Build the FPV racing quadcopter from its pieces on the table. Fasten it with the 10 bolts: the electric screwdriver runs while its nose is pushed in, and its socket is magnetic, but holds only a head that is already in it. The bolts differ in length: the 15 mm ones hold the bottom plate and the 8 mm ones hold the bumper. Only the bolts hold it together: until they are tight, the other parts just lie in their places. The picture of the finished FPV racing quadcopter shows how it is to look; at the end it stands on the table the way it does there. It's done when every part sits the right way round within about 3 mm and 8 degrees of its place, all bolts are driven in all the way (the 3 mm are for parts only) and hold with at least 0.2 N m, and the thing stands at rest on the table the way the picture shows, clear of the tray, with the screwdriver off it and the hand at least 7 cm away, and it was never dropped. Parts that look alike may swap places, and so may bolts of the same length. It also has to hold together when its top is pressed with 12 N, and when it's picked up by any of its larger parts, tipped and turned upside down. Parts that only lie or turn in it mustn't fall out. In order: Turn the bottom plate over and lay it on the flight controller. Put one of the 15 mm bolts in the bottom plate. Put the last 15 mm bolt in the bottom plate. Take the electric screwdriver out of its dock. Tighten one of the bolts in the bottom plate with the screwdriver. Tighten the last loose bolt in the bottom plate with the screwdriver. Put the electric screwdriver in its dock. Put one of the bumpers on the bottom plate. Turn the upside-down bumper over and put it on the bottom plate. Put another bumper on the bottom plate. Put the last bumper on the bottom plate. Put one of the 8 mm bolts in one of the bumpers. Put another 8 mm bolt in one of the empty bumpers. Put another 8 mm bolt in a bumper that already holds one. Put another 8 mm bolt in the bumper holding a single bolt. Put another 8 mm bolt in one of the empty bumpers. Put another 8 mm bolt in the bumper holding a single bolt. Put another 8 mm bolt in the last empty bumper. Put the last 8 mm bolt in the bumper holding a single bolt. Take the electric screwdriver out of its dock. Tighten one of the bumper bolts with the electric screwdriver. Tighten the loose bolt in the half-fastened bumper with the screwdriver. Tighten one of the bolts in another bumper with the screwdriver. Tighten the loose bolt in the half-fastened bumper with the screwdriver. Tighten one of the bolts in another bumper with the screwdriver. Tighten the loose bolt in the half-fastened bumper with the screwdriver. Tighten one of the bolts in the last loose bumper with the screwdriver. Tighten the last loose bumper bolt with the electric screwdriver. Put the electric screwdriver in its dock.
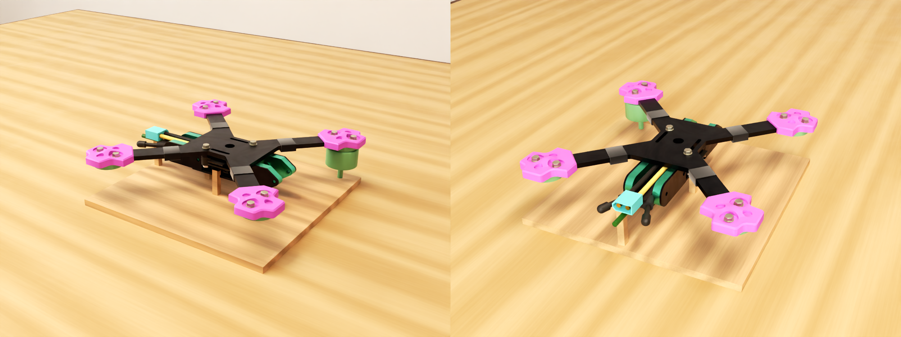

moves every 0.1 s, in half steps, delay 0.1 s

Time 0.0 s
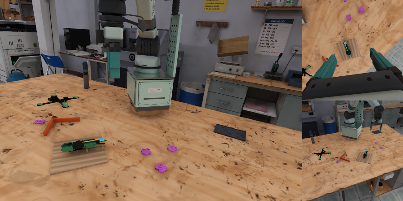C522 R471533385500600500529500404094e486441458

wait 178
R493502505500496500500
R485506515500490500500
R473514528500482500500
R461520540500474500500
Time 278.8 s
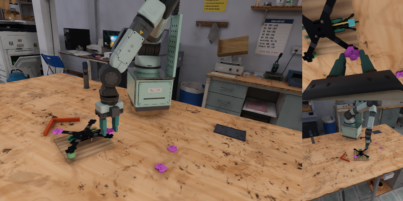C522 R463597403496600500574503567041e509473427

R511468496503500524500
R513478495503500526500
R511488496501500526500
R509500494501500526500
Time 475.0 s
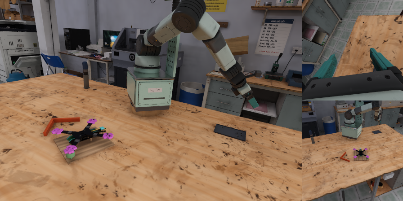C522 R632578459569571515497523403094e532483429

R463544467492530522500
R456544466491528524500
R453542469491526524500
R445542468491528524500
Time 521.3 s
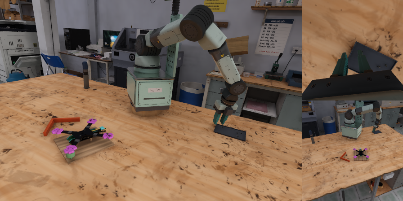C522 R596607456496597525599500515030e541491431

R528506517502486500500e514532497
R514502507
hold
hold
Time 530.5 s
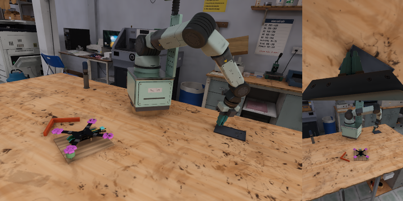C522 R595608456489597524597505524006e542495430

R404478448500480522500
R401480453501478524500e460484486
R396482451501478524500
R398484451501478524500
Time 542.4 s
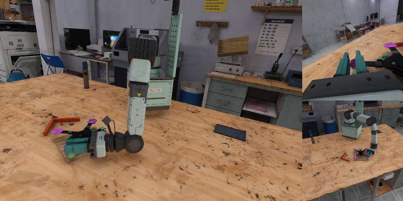C522 R430598377402503480480500598012e492519414

hold
hold
hold
hold
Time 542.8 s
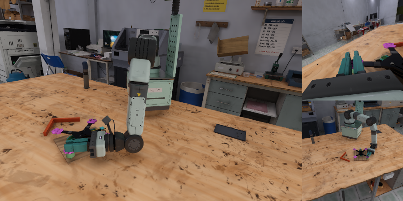C522 R430598377402503480480500598011e492519414

hold
hold
hold
hold
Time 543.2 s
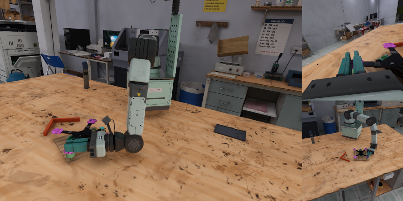C522 R430598377402503480480500598011e492519414

hold
hold
hold
hold
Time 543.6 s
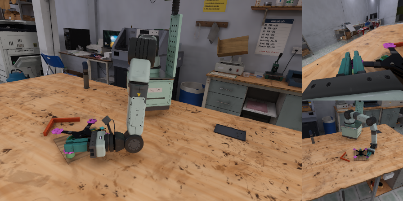C522 R430598377402503480480500598011e492519414

hold
hold
hold
hold
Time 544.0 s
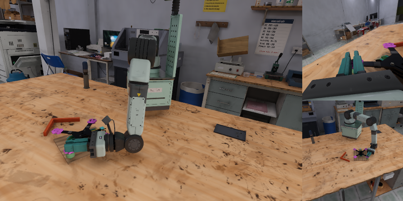C522 R430598377402503480480500598011e492519414

hold
hold
hold
hold
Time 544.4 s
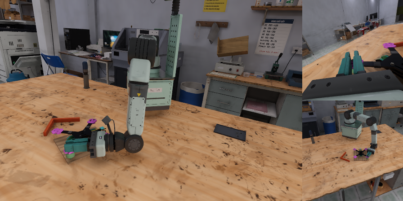C522 R430598377402503480480500598011e492519414

hold
hold
hold
hold
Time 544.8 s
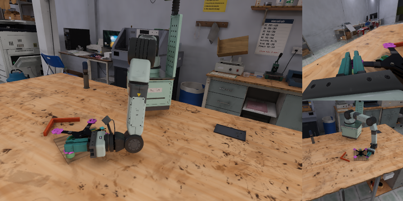C522 R430598377402503480480500598011e492519414

hold
hold
hold
hold
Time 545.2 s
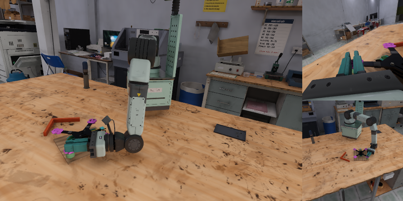C522 R430598377402503480480500598011e492519414

hold
hold
hold
hold
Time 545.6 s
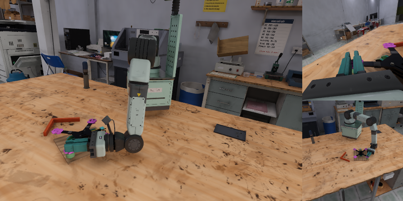C522 R430598377402503480480500598011e492519414

hold
hold
hold
hold
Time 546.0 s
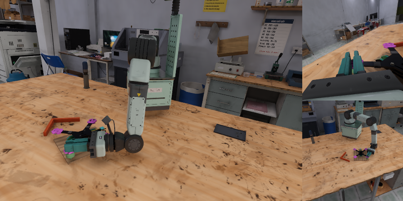C522 R430598377402503480480500598011e492519414

hold
hold
hold
hold
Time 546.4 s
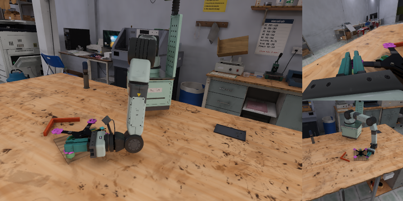C522 R430598377402503480480500598011e492519414

hold
hold
hold
hold
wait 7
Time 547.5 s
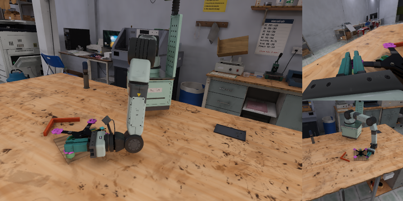C522 R430598377402503480480500598011e492519414

hold
hold
hold
hold
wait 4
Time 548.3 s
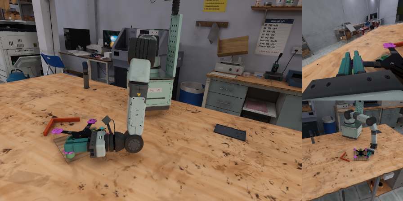C522 R430598377402503480480500598011e492519414

hold
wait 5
R500500498
R500496498
R504490499500500498500
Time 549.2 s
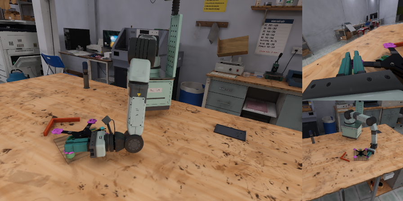C522 R430598377402503480480500598011e492519414

R511484504497502496500
R529482511496506493500
R549482519496508489500
R572488524493512483500
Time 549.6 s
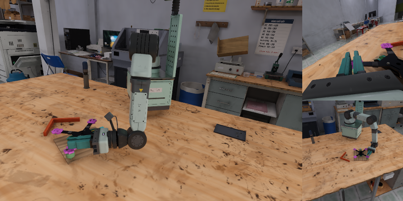C522 R436594379402508483483503598011e494512414

R588494531490514480500
R599500535489516478500e524464505
R601502537491518477500
R601502537491518477500
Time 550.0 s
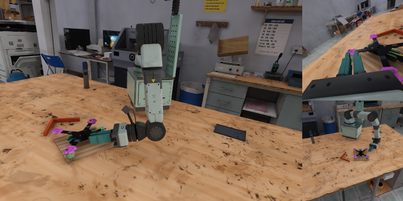C522 R455594386403522492494512599011e499504415

R602500539489518478500
R600500539489518476500
R602502539491518475500e518476507
R567502527495512485500e496492503
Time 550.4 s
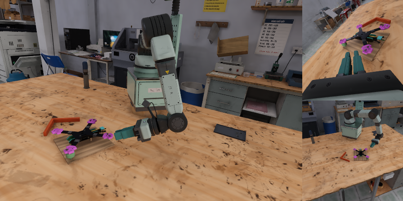C522 R476594394407538501509518598011e504498416

R529502513e477506496
R503502504500502498519e464514495
R526502509496506493500e477510496
R566504523493512485500
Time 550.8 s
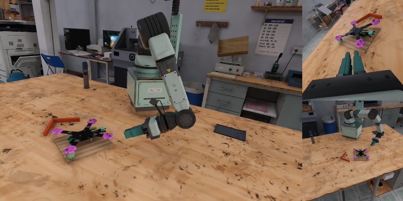C522 R481594396409542504513520597022e499500416

R597504534492516479500
R603506536489516478500
R608506538489516476500e525494503
R607506536489518476500
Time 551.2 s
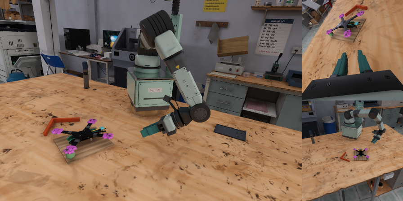C522 R502595404418556510527524593030e505498416

R607506536491518475500
R607508536491518475500
R607508536491516475500
R605510536489516478500e527504503
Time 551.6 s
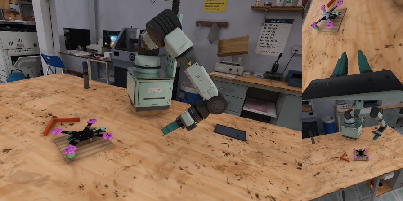C522 R524597411430570515542524588030e511497417

R605510536489518478500
R605514536491518475500
R604514532491516475500
R604512530489516476500
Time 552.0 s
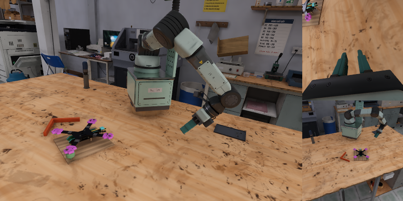C522 R546599418444581517556522580030e518499419

R604510532489518476500e532508506
R606510532489518476500
R604514532491516475500
R608516531491516475500
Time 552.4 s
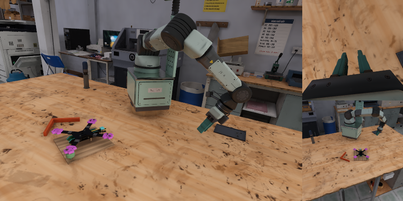C522 R565601424458590516567518572030e523500420

R606516532489516476500e539514513
R604514532489516476500
R607514536489518476500
R609516533491518475500
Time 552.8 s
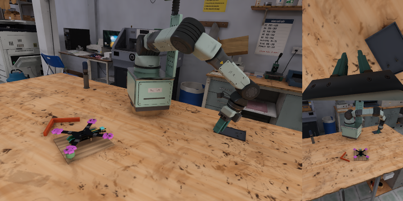C522 R590605432478597513579510561030e535503424

R602518530491516477500e547518519
R591518525492514479500
R571516520493510483500
R547510513494506489500
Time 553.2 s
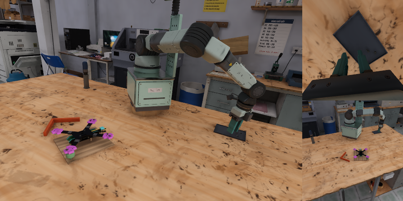C522 R607608437492599509585502553030e542505427

R524506505497504495500
hold
hold
hold
hold
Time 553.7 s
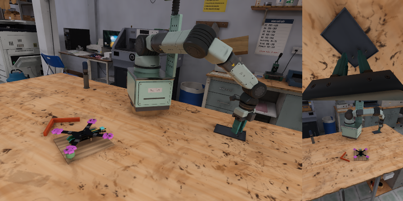C522 R612609438496600507586500551030e546506429

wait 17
R500500500500500500480
hold
R500502500
R500506500
R498510498
R498512498
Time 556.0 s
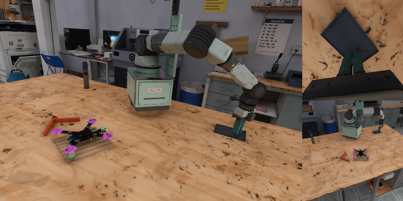C522 R612610438496600507586500551010e546507429

R500510498
R500508500
R500508500
R500508500
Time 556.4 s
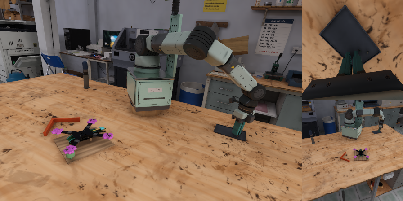C522 R611612438496600507586500551010e546508429

R500508500
R500506500
R500506502
hold
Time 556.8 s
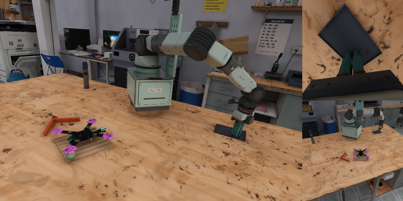C522 R611614438496600507586500551010e546509429

R500504500
hold
R500500500
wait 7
R498500500500500500490
hold
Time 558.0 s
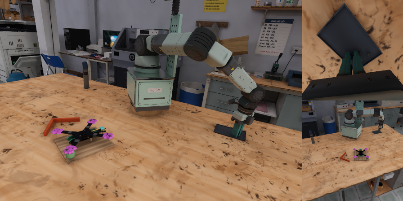C522 R611614438496600507586500551010e546509429

hold
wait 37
R502498500
R500494498
R493488497
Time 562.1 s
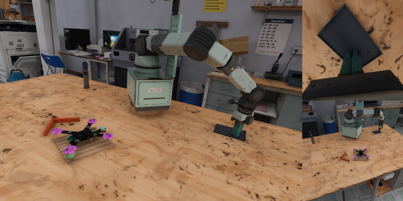C522 R611614438496600507586500551006e546509429

R482484493498498502500
R463482487497494507500
R441484479498490513500
R418488469497488517500
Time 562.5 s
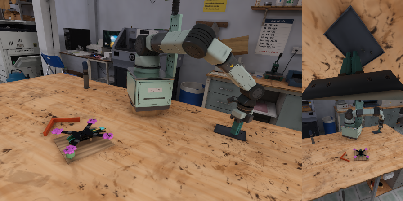C522 R606610436492600506584503554006e543504428

R405490466498486519500e460476482
R399492463498484521500
R400494461498482521500
R396492460498482523500
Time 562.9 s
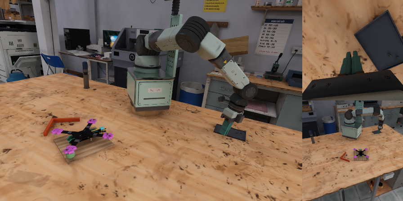C522 R586609429479598503577515562006e534499424

R398490461498484521500e458480486
R397490464500484520500
R396490462502484522500
R398490459502484522500
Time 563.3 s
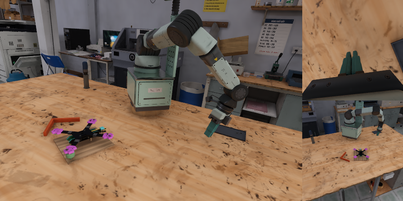C522 R565607421465594499566525571006e525495422

R400488457502484520500e457486490
R396490460504482522500
R396492462504482522500
R401492463504484520500
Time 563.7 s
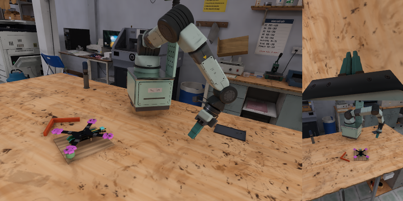C522 R546605413453588496554532578006e519493421

R401490463506484519500
R401488465508484519500e458492494
R399486463508484519500
R398488461508484519500
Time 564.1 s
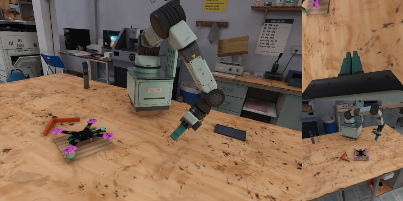C522 R525603406442581494540535585006e511490420

R396490462510482518500
R401490463510482518500
R401490463510484518500e461498498
R401488465512484518500
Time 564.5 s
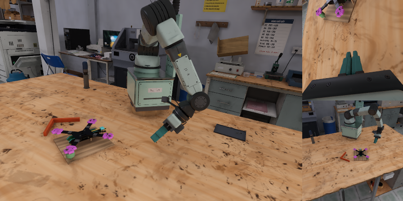C522 R502600397432573491523532592006e501488419

R400490467511484516500
R397490464511482516500
R401492463513484516500
R401490463515484515500
